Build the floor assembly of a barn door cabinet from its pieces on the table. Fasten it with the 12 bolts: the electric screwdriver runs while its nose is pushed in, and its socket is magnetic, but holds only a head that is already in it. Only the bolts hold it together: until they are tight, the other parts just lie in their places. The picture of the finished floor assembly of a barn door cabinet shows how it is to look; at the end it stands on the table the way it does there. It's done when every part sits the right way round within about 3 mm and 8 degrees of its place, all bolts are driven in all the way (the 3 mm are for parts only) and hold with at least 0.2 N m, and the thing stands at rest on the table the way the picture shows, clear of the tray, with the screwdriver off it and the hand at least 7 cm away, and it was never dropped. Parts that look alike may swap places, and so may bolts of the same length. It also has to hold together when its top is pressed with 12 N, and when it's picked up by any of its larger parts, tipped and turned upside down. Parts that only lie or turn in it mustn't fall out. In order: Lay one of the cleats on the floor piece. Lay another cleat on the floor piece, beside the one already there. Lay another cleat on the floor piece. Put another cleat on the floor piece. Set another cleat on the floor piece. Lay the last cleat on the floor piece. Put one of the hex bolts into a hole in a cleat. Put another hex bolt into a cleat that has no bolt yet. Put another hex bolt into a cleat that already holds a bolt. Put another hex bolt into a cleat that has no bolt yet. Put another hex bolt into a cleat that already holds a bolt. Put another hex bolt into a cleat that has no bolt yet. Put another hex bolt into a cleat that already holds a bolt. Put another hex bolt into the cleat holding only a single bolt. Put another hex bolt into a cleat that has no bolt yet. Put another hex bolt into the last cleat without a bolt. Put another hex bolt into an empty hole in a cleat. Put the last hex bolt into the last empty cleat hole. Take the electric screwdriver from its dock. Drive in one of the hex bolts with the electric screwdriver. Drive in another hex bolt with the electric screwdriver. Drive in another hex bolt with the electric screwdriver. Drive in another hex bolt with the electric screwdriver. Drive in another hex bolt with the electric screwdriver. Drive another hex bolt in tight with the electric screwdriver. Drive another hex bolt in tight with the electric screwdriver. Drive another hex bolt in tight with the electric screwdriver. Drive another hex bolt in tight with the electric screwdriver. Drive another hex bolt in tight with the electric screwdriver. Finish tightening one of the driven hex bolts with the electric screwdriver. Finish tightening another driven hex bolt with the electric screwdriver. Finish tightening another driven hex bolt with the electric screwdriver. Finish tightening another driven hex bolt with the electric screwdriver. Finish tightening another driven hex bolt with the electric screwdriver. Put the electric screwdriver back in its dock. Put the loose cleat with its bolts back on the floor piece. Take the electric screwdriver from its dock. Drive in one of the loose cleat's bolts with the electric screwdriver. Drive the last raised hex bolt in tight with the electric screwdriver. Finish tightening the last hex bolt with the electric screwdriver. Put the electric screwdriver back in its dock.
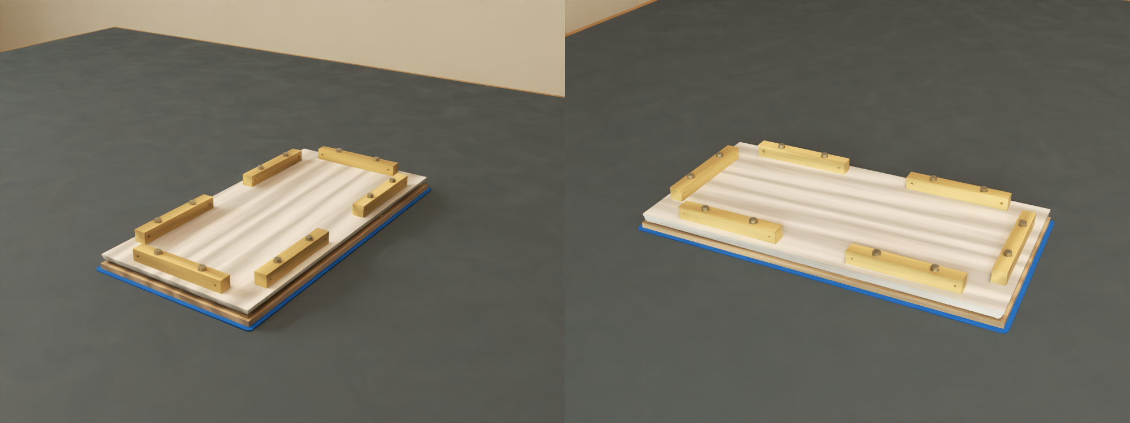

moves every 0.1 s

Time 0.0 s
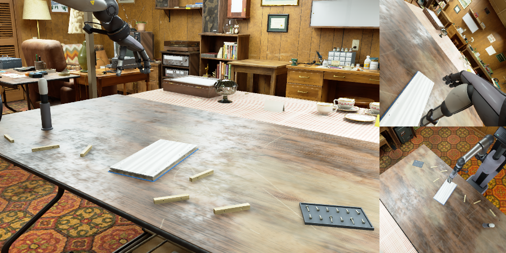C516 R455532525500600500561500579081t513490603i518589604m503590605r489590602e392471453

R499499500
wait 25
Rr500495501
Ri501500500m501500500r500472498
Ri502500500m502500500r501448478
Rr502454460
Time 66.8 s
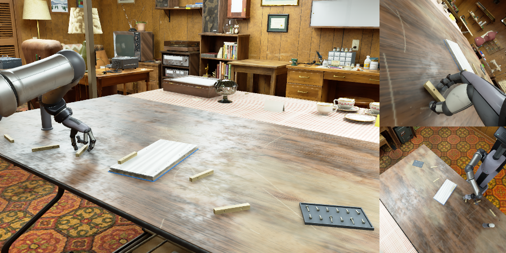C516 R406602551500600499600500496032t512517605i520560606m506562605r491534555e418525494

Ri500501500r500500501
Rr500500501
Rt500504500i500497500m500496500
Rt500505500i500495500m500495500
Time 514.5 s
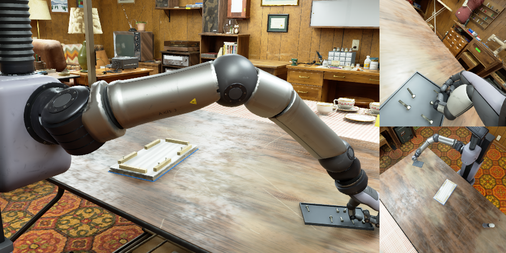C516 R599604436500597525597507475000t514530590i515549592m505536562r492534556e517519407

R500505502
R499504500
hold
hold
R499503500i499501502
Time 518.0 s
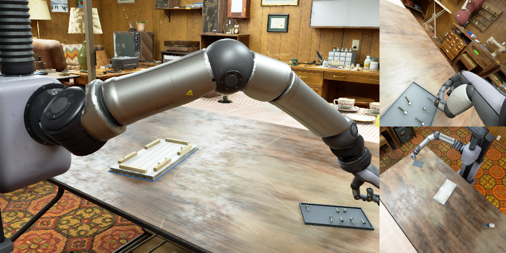C516 R599592436499597525597507476000t515534590i516544591m505536559r492534553e514513405

R499496500
R498494500499497500500
R498492501498494500500
R496491502496488501500
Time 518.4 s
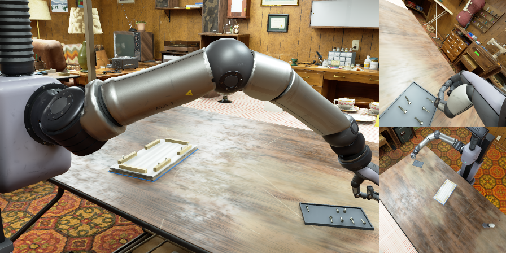C516 R598590436498597524598507479000t515534590i516544591m505536559r492534553e514513404

R495491503494483501500
R492491505493479501500
R489492507492477500500
R484493509492477499500e497496489
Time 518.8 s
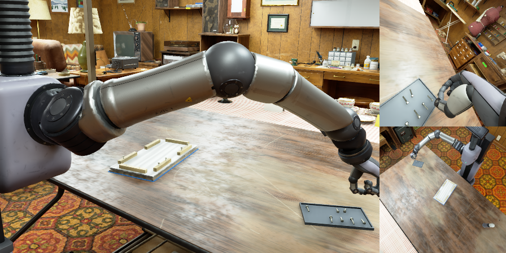C516 R596588438493599516600507500000t515534590i516544591m505536559r492534553e514514399

R480493511491476499500
R476494513491476498500
R472494515491476498500
R467495517491476498500
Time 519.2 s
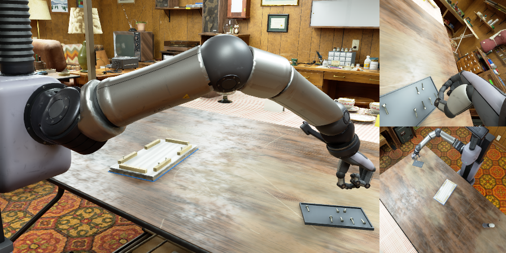C516 R589586441493600504597506525000t515534590i516544591m505536559r492534553e512511396

R463495519491476497500
R458495521491476496500e489478499
R454496523492477496500
R449496525492477495500
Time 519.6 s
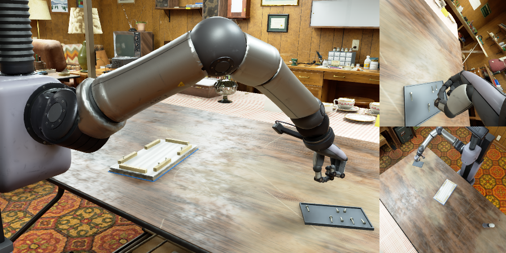C516 R577585447497600493587506548000t515534590i516544591m505536559r492534553e509505395

R446497526492478495500e482467516
R444497527492479494500
R442498526493480494500
R441498526493482494500
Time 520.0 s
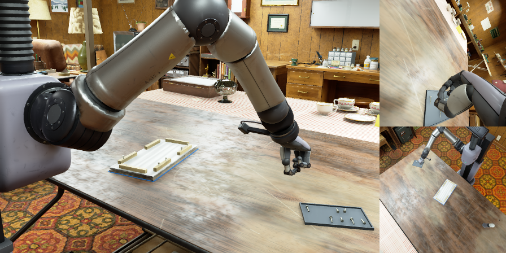C516 R560584455507599485575505566000t515534590i516544591m505536559r492534553e502493403

R441499526494483494500
R440500526494484495500
R439501527494485494500
R439501526495486494500e497497496
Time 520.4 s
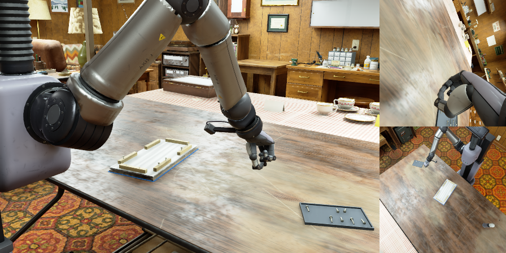C516 R542585463516597480563506578000t515534590i516544591m505536559r492534553e495485411

R440501527495487493500
R440501527496488492500
R440502527496489492500
R440502526496490492500e493497525
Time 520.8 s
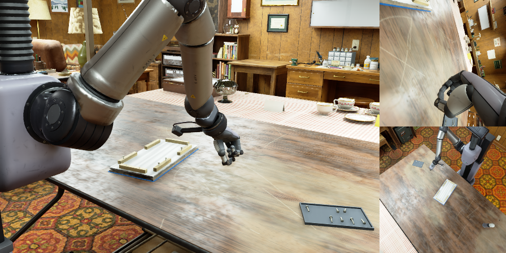C516 R526585471525594478554505584000t515534590i516544591m505536559r492534553e494485413

R439501526496491492500
R439501526496492492500
R439502526496492492500
R440504526496493492500e474498549
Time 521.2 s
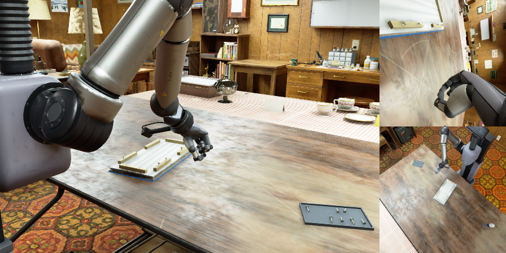C516 R506585480537590477545504589000t515534590i516544591m505536559r492534553e489483425

R439505525496494491500
R439506525496495491500
R438506525496496490500
R439506526496497489500
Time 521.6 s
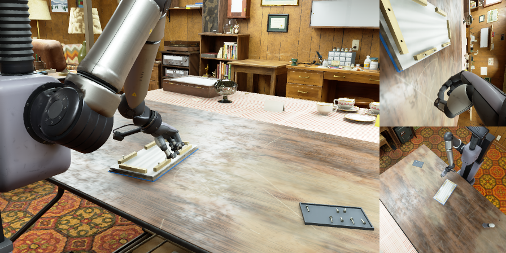C516 R488587488547584475541504591000t515534590i516544591m505536559r492534553e478483441

R439506525495497488500
R442508524495498486500e457522547
R447509522494500485500e468530545
R458509517494501485500e479533539
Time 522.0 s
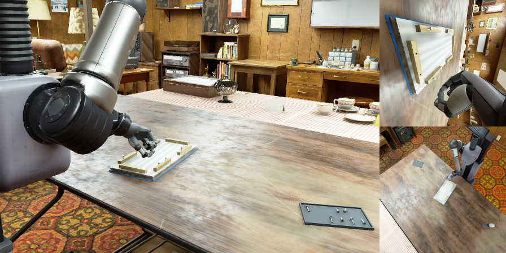C516 R471589496560575471540503591000t515534590i516544591m505536559r492534553e465489456

R470508512495501488500e485529530
R482505506496501491500
R490503503
hold
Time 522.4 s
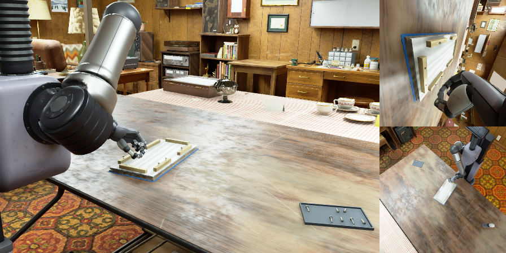C516 R465590498566567467542503591000t515534590i516544591m505536559r492534553e460496464

hold
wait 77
R500499500
R501499499501502501500t500500499i500501500e509502500
R503498498502504503500t500498500i500503500m500500502r500500501
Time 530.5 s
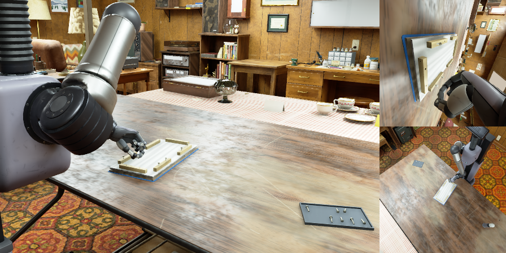C516 R465590498566567467542503591000t515534590i516545591m505536559r492534553e460497464

R508497497503509505500t500496500i500504500r500500503
R513495496504513508500t500497501m500500502
R520494493506517509500i499502500
R527494490507519510500m500501501
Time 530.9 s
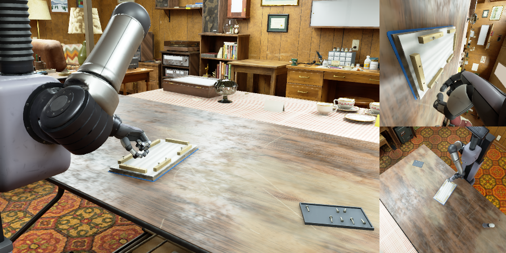C516 R468590497557573463552503585000t515531590i516548591m505536562r492534556e467496462

R536496486508520510500
R543497482508520511500e543494473
R551499479508520510500
R556499477509520509500
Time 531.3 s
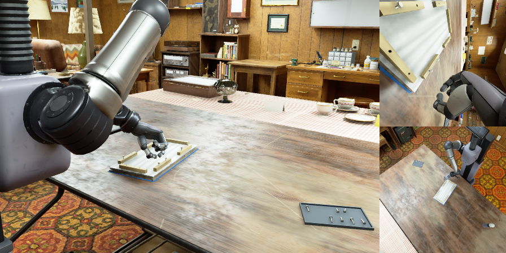C516 R480589492540582459569503572000t515530591i515549591m505537562r492534556e479494455

R560500476509520508500
R561500475510519507500
R561500475509518506500
R561501475509517506500
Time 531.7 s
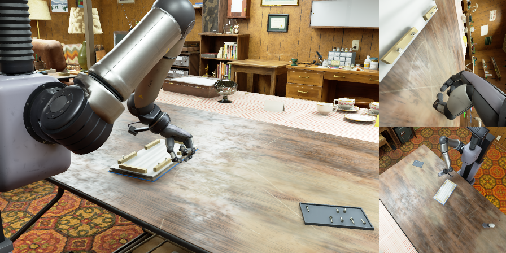C516 R498589484524589461582503557000t515530591i515549591m505537562r492534556e492493442

R561502474509516505500
R562503474509516505500
R561504472509516504500
R561505472509516503500
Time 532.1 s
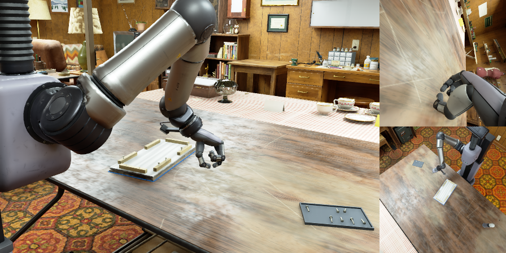C516 R517590477512594467591503542000t515530591i515549591m505537562r492534556e501495428

R560506472509515503500
R560506474510515502500e519517461
R560506474510515502500
R561507474510516502500
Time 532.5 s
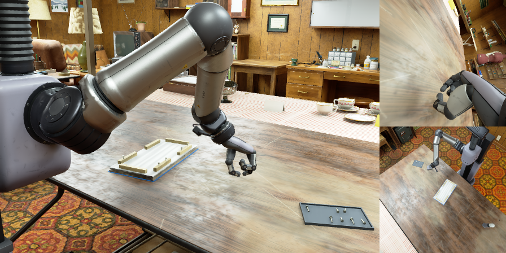C516 R536593468504597476596502526000t515530591i515549591m505537562r492534556e507499415

R562506473510516501500
R562506472510517501500
R561506471511517500500
R560506471511517500500
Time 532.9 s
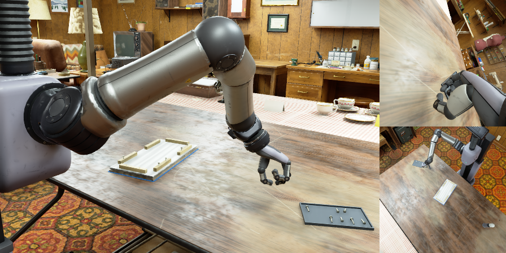C516 R555595460499599486600502509000t515530591i515549591m505537562r492534556e511505407

R559507472512518499500
R558508472512519498500
R556508474512520498500
R552507477512520497500
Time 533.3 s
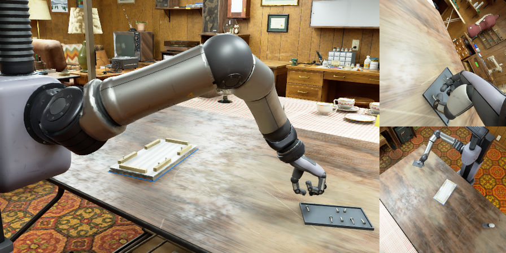C516 R574597452498600499599502489000t515530591i515549591m505537562r492534556e514512403

R546507480513520496500
R539507482513520495500
R530507486512520495500
R522506489511519495500
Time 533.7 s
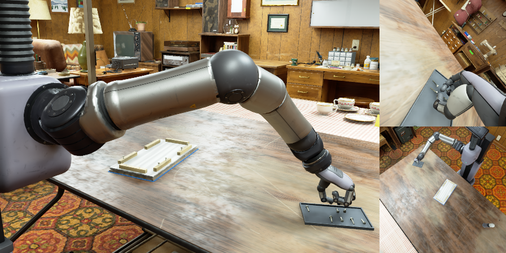C516 R587600447503599513595501468000t515530591i515549591m505537562r492534556e516518403

R514505493509516496500
R508504496507512496500
hold
R501501499502504498500
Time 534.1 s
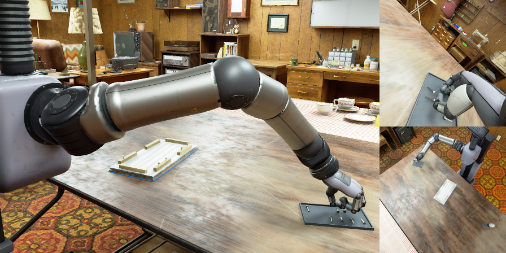C516 R591602445510597520589501454000t515530591i515549591m505537562r492534556e517520404

hold
hold
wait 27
R500499501
R501500504500501500500
